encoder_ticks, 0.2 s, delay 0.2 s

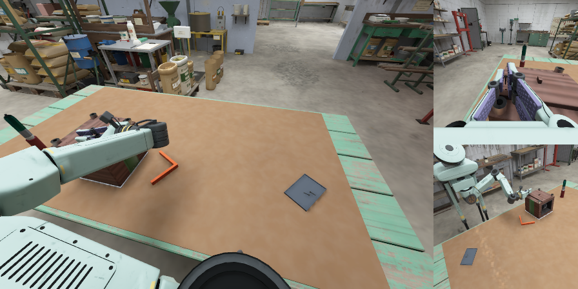R joints -96 112 104 116 149 110 -117, 519 526 241, -17 98 -11, 99 17 2, 6. Torso joints 606. Base. Head 14 43. Camera 236 20 581, 71 17 -68, 24 -97 0
954,3325,3230,3372,3747,3297,716,6,606,0,0,2048,2206,2537

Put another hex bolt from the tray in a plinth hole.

960,3319,3238,3370,3752,3300,710,5,606,0,0,2048,2204,2537
